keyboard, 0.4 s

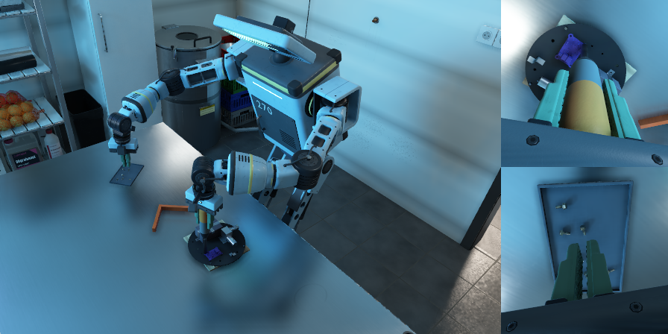R -487 1065 1412, 0 100 0, 100 0 1, 7. L -103 937 942, 0 100 0, -86 0 50, 34. Base. Camera 1113, 3 60 80, 100 -5 0

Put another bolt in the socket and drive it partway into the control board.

R> z2 L> d1 f2 x34
